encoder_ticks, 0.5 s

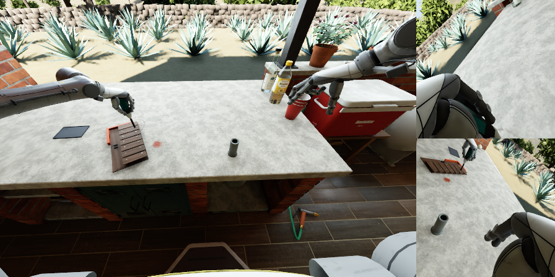R joints 122 101 -113 118 123 -51 -20, 539 -379 281, 0 0 -100, 64 77 0, 104, tips 9 -10 133, 26 112 135, 7 112 136, -11 43 71. L joints 73 75 -76 94 89 -40 3, 741 378 144, 9 2 -100, -84 54 -6, 22, tips 16 -32 133, 25 -66 135, 6 -74 136, -12 -65 131. Torso joints 612. Base. Camera 134 -4 552, 69 -3 -72, -4 -100 0
3434,3197,766,3395,3447,1468,1822,104,9,-10,133,26,112,135,7,112,136,-11,43,71,2879,2903,1182,3117,3064,1595,2085,22,16,-32,133,25,-66,135,6,-74,136,-12,-65,131,612,0,0,2048

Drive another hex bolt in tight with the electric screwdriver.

3434,3196,766,3394,3447,1468,1823,103,9,-10,134,26,112,135,7,112,136,-11,43,70,2875,2901,1180,3114,3064,1599,2082,7,16,-57,124,23,-57,132,6,-59,130,-12,-60,129,612,0,0,2048
